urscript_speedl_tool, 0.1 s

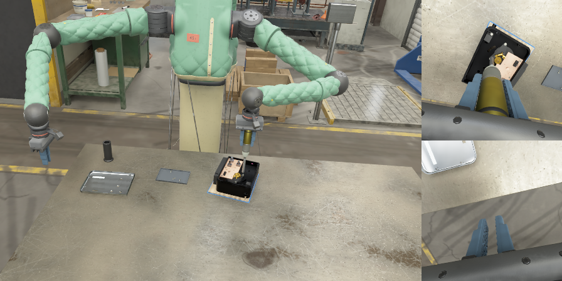R -622 869 1240, 0 100 0, -5 0 -100, 14. L 198 799 1337, 0 100 0, -100 0 5, 34. Base. Camera 1041, 3 51 86, 100 -5 0

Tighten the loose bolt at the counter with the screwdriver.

speedl(in_tool([-0.001, 0.003, 0.003, 0.00, 0.00, 0.00]), a=5) # right
rq_move(223) # right
speedl(in_tool([-0.018, -0.006, 0.040, 0.00, 0.00, 0.00]), a=5) # left
rq_move(252) # left
set_base([0.000, 0.000, 0.00])
